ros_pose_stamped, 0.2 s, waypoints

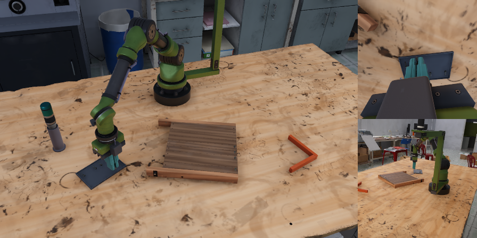R 394 -327 51, 0 0 -100, 53 -85 0, 6. Camera 1163 -335 857, -74 23 -64, 30 95 0
pose: {position: {x: 0.3940, y: -0.3265, z: 0.0510}, orientation: {x: 0.962, y: 0.273, z: 0.002, w: 0.001}}
gripper: {position: 0.0061}

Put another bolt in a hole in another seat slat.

pose: {position: {x: 0.4051, y: -0.2791, z: 0.0578}, orientation: {x: 0.951, y: 0.309, z: -0.002, w: -0.001}}
gripper: {position: 0.0001}
